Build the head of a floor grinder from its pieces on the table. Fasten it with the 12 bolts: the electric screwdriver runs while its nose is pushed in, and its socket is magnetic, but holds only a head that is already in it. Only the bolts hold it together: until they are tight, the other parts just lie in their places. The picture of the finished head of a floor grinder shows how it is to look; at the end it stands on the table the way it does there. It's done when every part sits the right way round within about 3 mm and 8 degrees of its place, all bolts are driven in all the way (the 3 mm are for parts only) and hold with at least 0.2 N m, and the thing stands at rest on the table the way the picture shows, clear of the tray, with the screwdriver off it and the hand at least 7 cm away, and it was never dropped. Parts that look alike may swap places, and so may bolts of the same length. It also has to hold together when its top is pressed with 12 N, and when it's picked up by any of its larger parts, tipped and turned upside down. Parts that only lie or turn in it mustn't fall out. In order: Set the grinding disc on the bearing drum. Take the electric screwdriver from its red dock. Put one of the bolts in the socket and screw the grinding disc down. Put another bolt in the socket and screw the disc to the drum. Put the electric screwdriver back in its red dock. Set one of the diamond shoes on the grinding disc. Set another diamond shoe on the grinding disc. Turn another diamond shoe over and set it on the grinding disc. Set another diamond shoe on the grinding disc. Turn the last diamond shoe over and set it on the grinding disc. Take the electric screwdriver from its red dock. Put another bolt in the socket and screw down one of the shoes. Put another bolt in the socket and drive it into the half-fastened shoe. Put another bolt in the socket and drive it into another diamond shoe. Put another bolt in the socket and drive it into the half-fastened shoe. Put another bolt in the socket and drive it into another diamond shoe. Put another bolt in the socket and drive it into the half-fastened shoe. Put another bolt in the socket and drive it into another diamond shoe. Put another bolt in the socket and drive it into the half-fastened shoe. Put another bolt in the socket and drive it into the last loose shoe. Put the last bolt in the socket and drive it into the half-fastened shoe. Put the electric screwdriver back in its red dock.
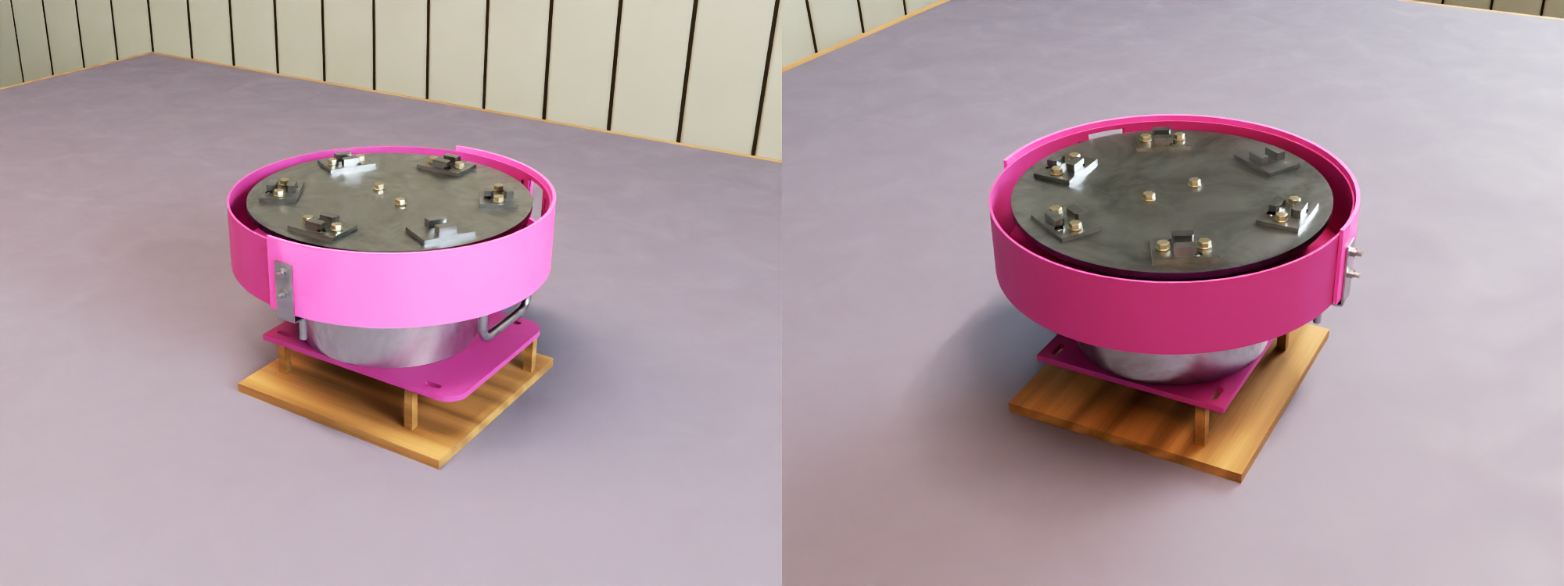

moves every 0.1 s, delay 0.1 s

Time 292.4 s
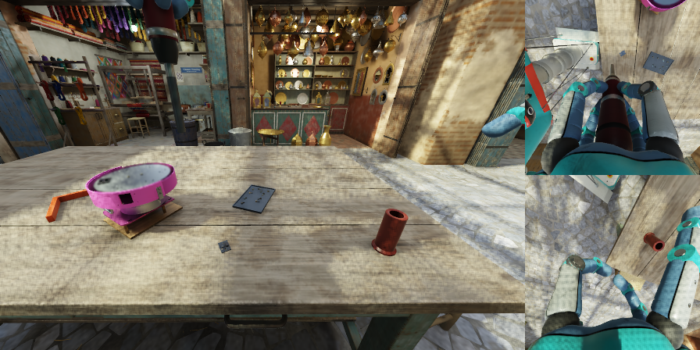C525 R581510284500600500534500594008t500489611i596500609m500511611r404500608e639470249 L475478311500600500432500574023t500518623i518500622m500482622r482500622e404444294 E507525

R506499499 L506498498i467496476m501535473r533495476 B500470427
R505498498 L505498498i467496476m501535473r533495476 B501468423
R507498497 L507498498i467496476m501535473r533495476 B502465423
R506499498e503494493 L507497498i467496476m501535473r533495476 B504463427
